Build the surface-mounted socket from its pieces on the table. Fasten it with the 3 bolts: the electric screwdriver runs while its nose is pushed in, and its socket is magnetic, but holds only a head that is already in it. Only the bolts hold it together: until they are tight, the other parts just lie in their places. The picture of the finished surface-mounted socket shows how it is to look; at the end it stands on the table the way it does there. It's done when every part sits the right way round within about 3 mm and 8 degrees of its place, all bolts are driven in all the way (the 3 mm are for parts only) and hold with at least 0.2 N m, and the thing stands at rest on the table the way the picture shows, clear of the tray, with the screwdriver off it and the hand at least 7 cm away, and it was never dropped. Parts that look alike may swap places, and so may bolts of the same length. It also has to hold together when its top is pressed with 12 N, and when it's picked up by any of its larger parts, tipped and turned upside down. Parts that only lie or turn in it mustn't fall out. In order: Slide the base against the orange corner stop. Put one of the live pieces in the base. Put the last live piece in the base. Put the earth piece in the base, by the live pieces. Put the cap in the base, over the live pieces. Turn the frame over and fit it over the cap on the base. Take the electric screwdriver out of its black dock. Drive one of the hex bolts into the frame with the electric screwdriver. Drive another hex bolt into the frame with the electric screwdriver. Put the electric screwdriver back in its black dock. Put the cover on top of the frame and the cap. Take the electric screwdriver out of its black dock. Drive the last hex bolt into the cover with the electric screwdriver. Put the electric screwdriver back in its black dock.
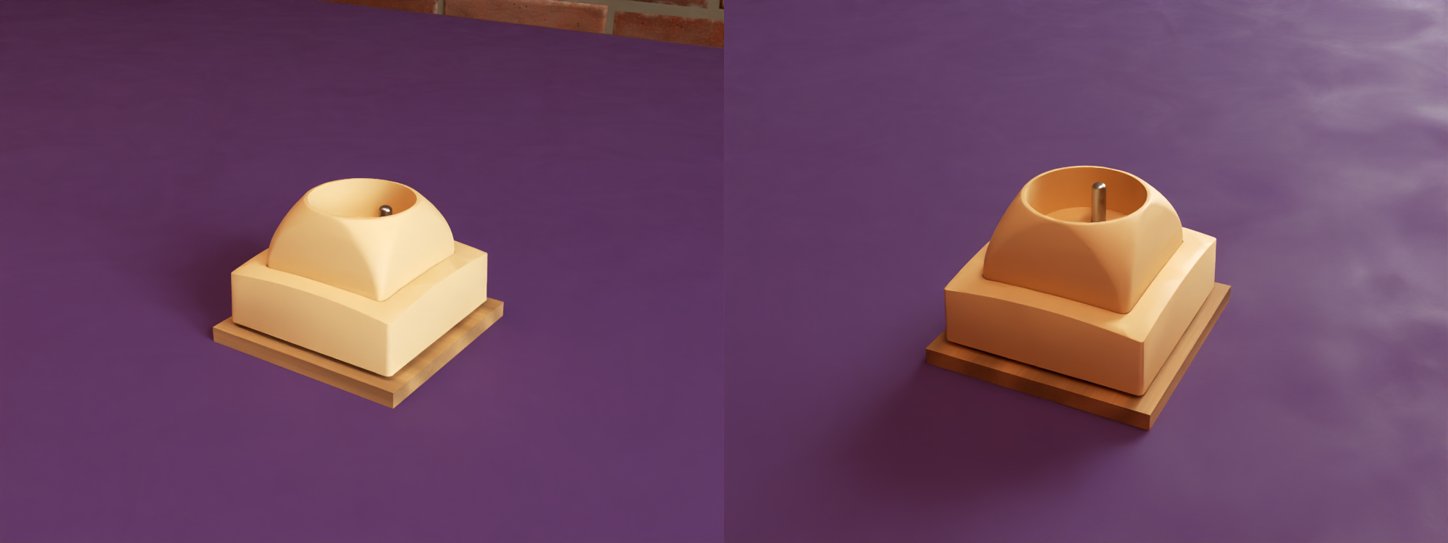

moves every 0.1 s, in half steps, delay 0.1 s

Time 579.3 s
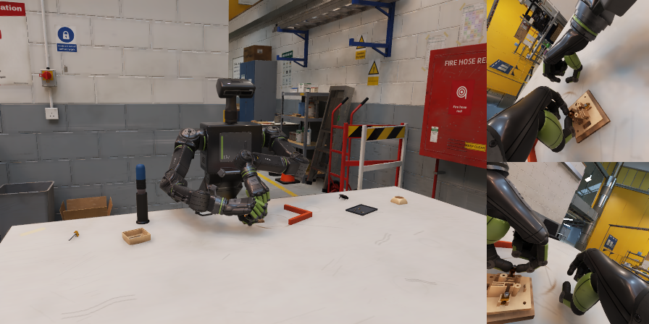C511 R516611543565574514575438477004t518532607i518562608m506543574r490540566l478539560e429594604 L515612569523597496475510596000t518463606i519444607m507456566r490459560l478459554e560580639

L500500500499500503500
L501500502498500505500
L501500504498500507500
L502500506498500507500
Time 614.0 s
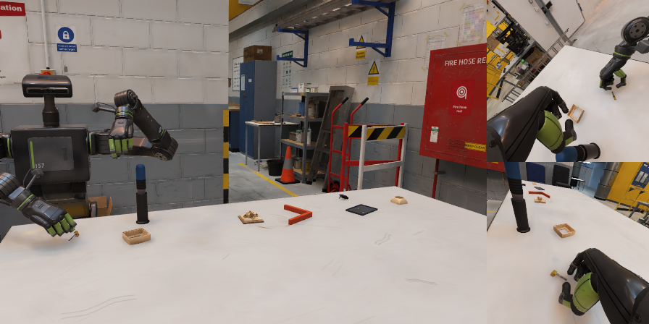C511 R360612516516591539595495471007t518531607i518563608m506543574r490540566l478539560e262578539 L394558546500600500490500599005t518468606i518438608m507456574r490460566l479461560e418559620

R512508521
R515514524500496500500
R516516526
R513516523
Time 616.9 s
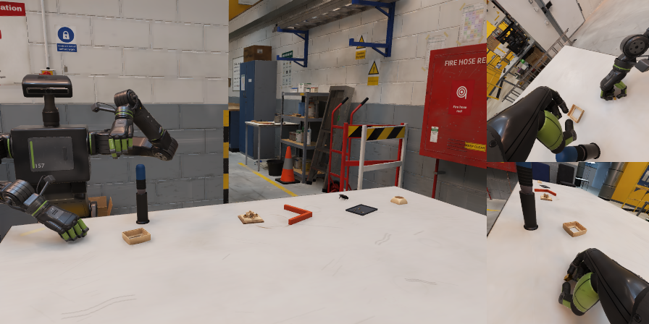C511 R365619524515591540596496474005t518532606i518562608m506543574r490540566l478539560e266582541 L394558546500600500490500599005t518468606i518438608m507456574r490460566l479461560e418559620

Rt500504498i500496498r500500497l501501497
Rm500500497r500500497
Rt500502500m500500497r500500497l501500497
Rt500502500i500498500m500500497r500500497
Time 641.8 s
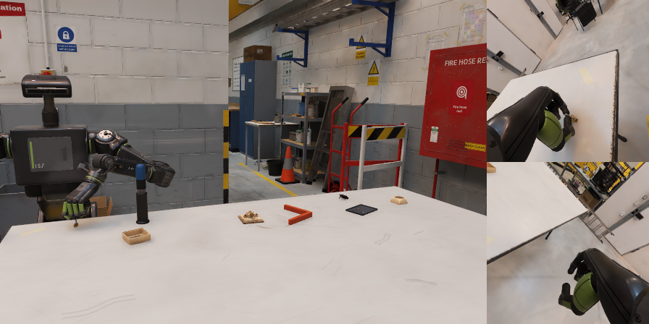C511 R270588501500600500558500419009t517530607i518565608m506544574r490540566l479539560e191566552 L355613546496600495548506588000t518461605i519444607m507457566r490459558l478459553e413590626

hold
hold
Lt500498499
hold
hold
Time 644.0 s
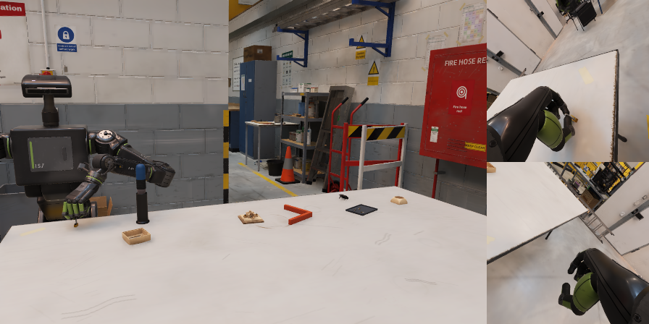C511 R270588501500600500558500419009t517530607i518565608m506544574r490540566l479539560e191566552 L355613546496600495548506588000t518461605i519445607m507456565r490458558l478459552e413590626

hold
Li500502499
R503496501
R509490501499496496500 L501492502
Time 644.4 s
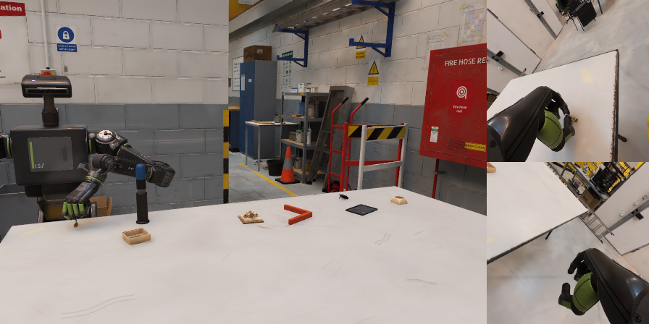C511 R270588501500600500558500419009t517530607i518565608m506544574r490540566l479539560e192566552 L355613546496600495548506588000t518461605i519445607m507456565r490458558l478459552e413590626

R519480499497492493500e503492497 L500484500
R532466499495486487500 L492470496499498503500
R545456496493480481500 L481458490497496503500
R554448495494476477500 L468444482495494504500
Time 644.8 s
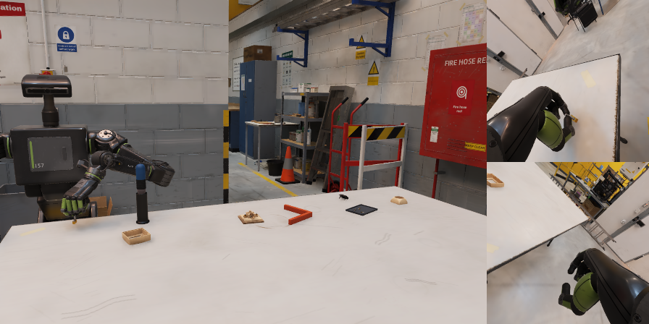C511 R277582500509600497566492425009t517530607i518565608m506544574r490540566l479539560e193565550 L353608545495600494546508588000t518461605i519445607m507456565r490458558l478459552e413589623

R557444494493476475500 L456432474496494506500
R557444494493476475500 L450426468494492507500
R558446496490474474500 L448426464494492507500
R560444495490474474500 L448426464491492505500
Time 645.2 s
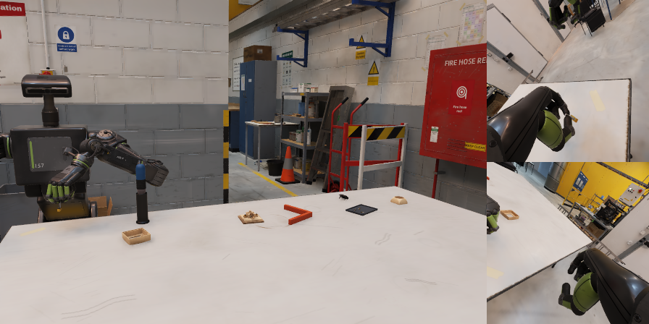C511 R291570498528596495576475439009t517530607i518565608m506544574r490540566l479539560e199565546 L343593537491599489541513590000t518461605i519445607m507456565r490458558l478459552e407584610

R560444495493476475500 L450424463491490505500
R555446494493478475500 L450422463492490507500
R549452495494478477500 L450422463492492507500
R538464494494484483500 L448424464492492507500
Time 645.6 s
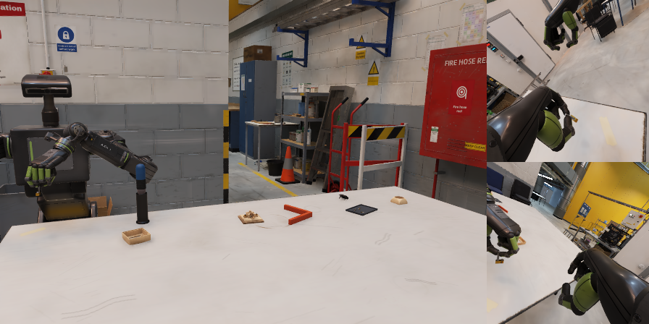C511 R303559497545589497579458455009t517530607i518565608m506544574r490540566l479539560e208567542 L332576528487598483534520592000t518461605i519445607m507456565r490458558l478459552e398577596

R526476497496490489500 L447424466492490507500
R513486500 L447422466491490505500
R503494503499498498500 L449424466491492505500
L451430467494492507500e453448466
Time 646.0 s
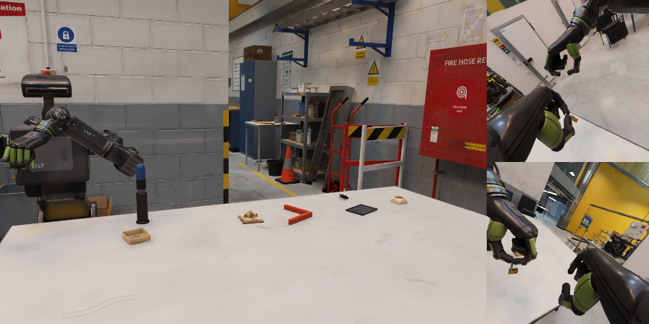C511 R307556496550587498579454460009t517530607i518565608m506544574r490540566l479539560e211567540 L320560520484596477527527593000t518461605i519445607m507456565r490458558l478459552e387566585

L457438471494492507500
L470452477493494505500
L482470485
L491480493496498501500
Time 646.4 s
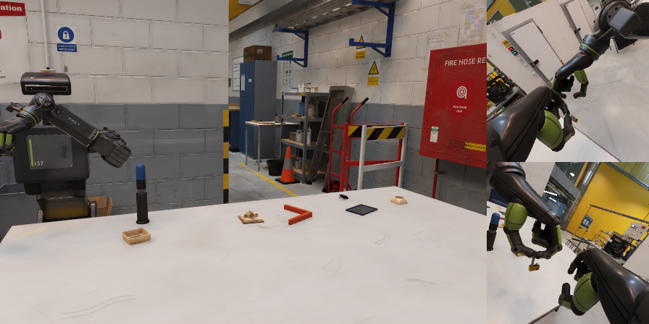C511 R307556496550587498579454460009t517530607i518565608m506544574r490540566l479539560e211566541 L313550514482595473522530593000t518461605i519445607m507456565r490458558l478459552e380558581

Lt499498500
hold
hold
Lt500497499i500503499
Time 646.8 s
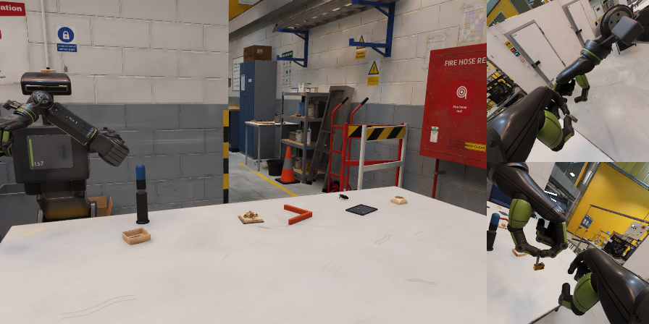C511 R307556496550587498579454460009t517530607i518565608m506544574r490540566l479539560e211566541 L312549514482594472521531593000t517461606i519445607m507456565r490458558l478459552e379558580

Lt501497499 B500502500
B500507500
R503498503 B501513500
B501519500
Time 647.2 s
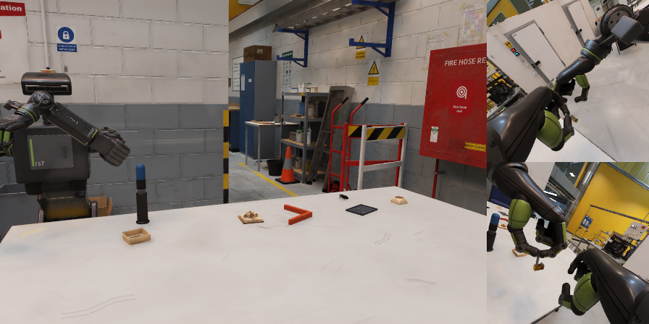C511 R309556497550586498579453460009t517530607i518565608m506544574r490540566l479539560e214566542 L314549514482594472521531593000t517460606i519445607m507456565r490458558l478459552e382558581

L506498504501500502500 B501525500
B502530500
B502535500
B502540500
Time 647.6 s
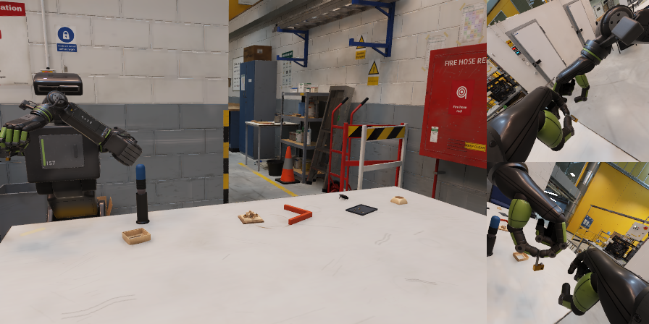C511 R322556501550586498579453460009t517530607i518565608m506544574r490540566l479539560e226566545 L327549518482594473521531593000t517460606i519445607m507456565r490458558l478459552e394558585

B503545500
B503550500
B503554500
B503558500
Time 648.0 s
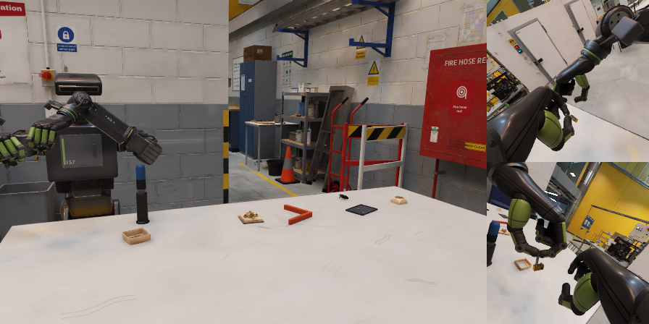C511 R342556507550587498579454460009t517530607i518565608m506544574r490540566l479539560e246566552 L347549525482594473521531593000t517460606i519445607m507456565r490458558l478459552e414558591

B504562501
B504565501
B504567500
B504569500
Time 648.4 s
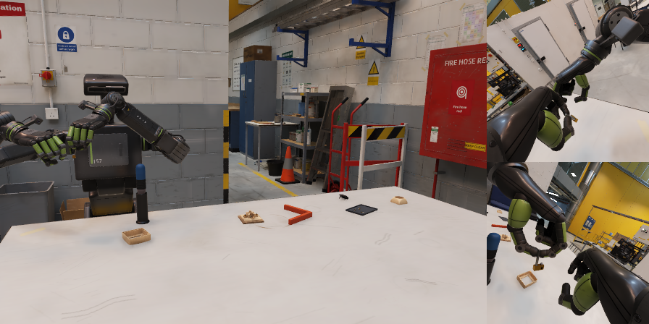C511 R369556515550587498579454460009t517530607i518565608m506544574r490540566l479539560e273566560 L374549533481594473521531593000t517460606i519445607m507456565r490458558l478459552e441558600

B504571500
B504573500
B504574500
B504574500
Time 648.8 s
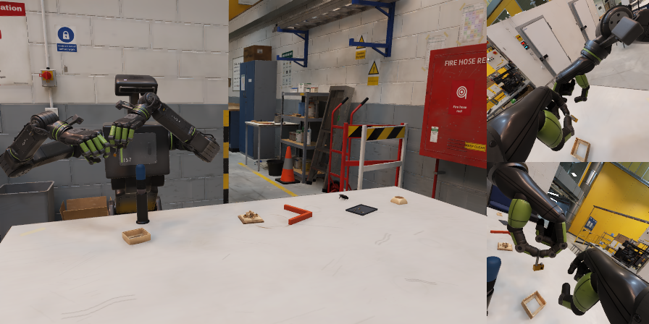C511 R399556525550587498579454460009t517530607i518565608m506544574r490540566l479539560e302566569 L404549542482594473521531593000t517460606i519445607m507456565r490458558l478459552e471558609

B504574500
B504574500
B504573500
B504571501
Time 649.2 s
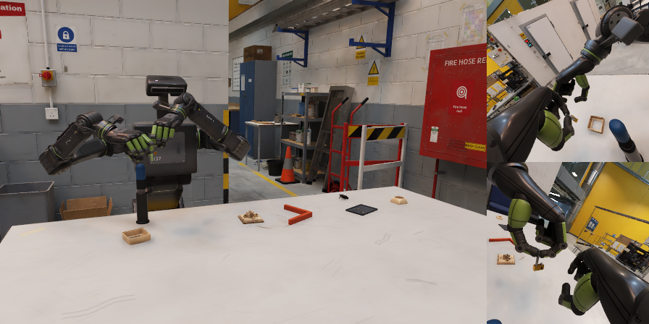C511 R429556534550587498579454460009t517530607i518565608m506544574r490540566l479539560e333566579 L435549552481594473521531593000t517460606i519445607m507456565r490458558l478459552e502558619

B504569501
B504567500
B504565500
B504561500
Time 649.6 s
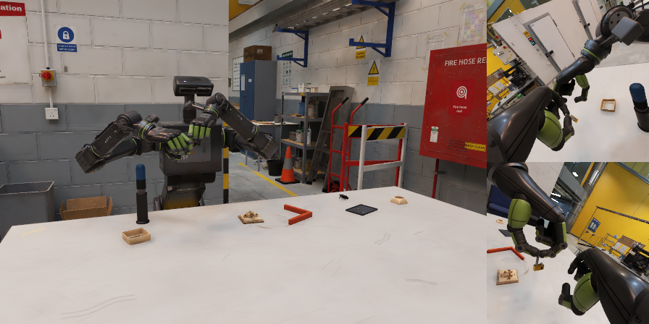C511 R458556543550587498579454460009t517530607i518565608m506544574r490540566l479539560e361566588 L463549561482594473521531593000t517460606i519445607m507456565r490458558l478459552e530558628

B503557500
B503554500
B503550500
B503545500
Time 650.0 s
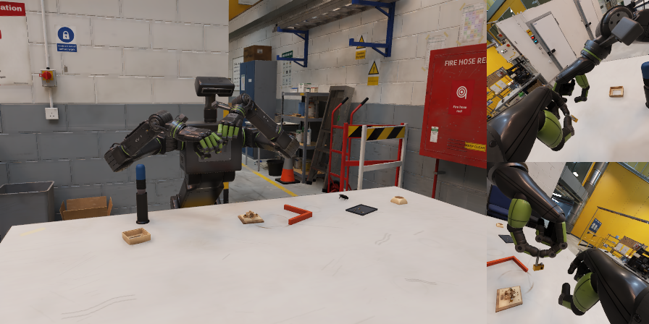C511 R480556550550587498579454460009t517530607i518565608m506544574r490540566l479539560e384566595 L486549568481594472521531593000t517460606i519445607m507456565r490458558l478459552e552558635

B502539500
B502534500
B502529500
Lt501497498 B501524500
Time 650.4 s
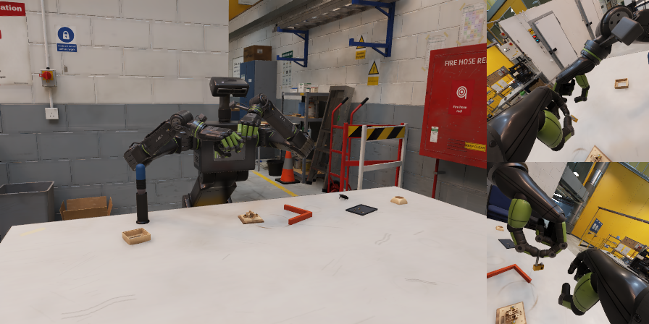C511 R495556555550587498579454460009t517530607i518565608m506544574r490540566l479539560e398566599 L500549573481594472521531593000t517460606i519445607m507456565r490458558l478459552e567558639

B501519500
B501513500
B500506500
Lt500497499
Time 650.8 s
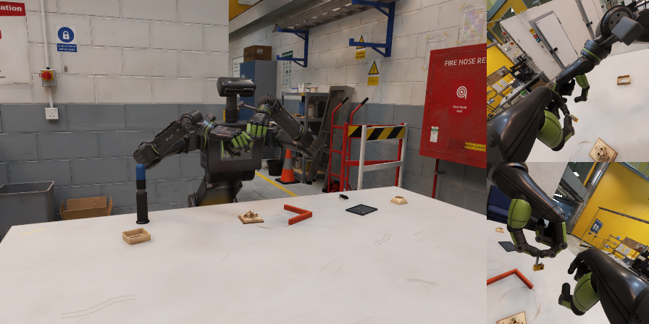C511 R501556557550587498579454460009t517530607i518565608m506544574r490540566l479539560e404566601 L506549575481594472521531593000t518460606i519445607m507456565r490458558l478459552e573558641

L496498501
hold
hold
hold
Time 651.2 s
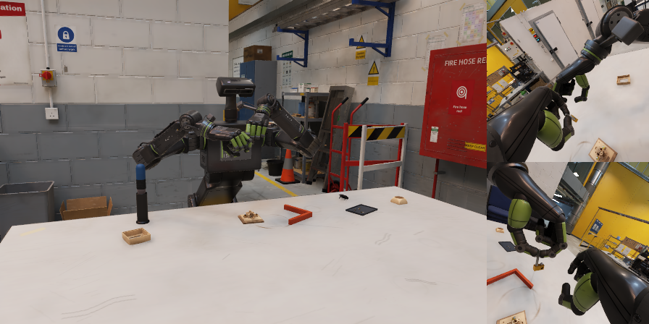C511 R500556557550586498579453460009t517530607i518565608m506544574r490540566l479539560e404566601 L505549574482594473521531593000t517460606i519445607m507456565r490458558l478459552e572558641

hold
hold
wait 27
Lt501497498
hold
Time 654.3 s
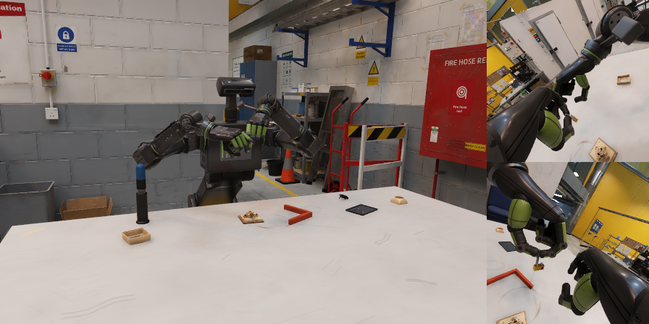C511 R500556557550587498579454460009t517530607i518565608m506544574r490540566l479539560e404566601 L506549574482594473521531593000t517460606i519445607m507456565r490458558l478459552e573558641

hold
hold
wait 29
Lt500497499
R503502501 L501502502
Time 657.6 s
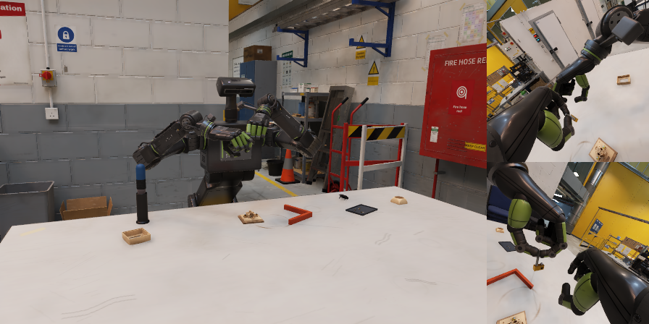C511 R500556557550587498579454460009t517530607i518565608m506544574r490540566l479539560e404566601 L506549574482594473521531593000t518460606i519445607m507456565r490458558l478459552e573558641

R503514497 L502516499
R507534489 L505536496
R510556481 L507558491
R512574476 L508574488
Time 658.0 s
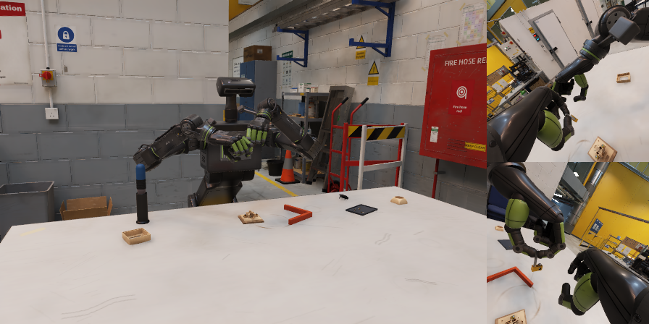C511 R501563554550587498579454460009t517530607i518565608m506544574r490540566l479539560e405570601 L506557573482594473521531593000t517460606i519445607m507456565r490458558l478459552e574563642

R512584474 L510584486
R512590474 L510590486
R513592472 L510592486
R513592472 L508592488
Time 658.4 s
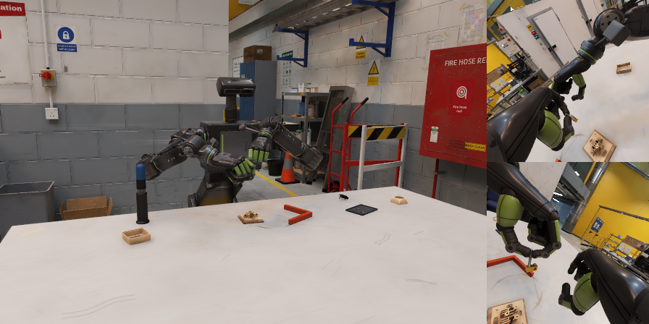C511 R504583548550587498579454460009t517530607i518565608m506544574r490540566l479539560e407579603 L508577569482594473521531593000t517460606i519445607m507456565r490458558l478459552e576576646

R516590473e523534504 L507592491
R516588473 L505590492
R517584472 L505584490
R514574475 L505572490499500498500
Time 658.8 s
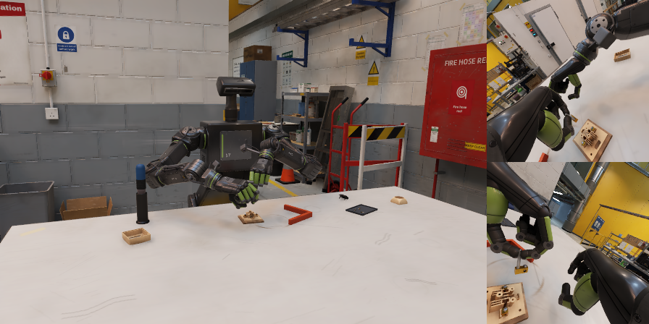C511 R507603541550587499579454460009t517530607i518565608m506544574r490540566l479539560e413587604 L509597567481594473521531593000t517460606i519445607m507456565r490458558l478459552e576587651

R510550481500502500500 L506550493e502520510
R505528490 L505528496
R503512497 L504510499
hold
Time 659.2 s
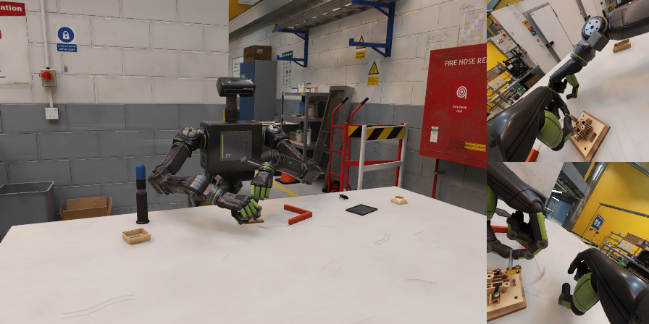C511 R509611538550586498579454459009t517530607i518565608m506544574r490540566l479539560e417590604 L510605565482595473521531593000t517460606i519445607m507456565r490458558l478459552e576590652

hold
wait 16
Lt501497499
hold
hold
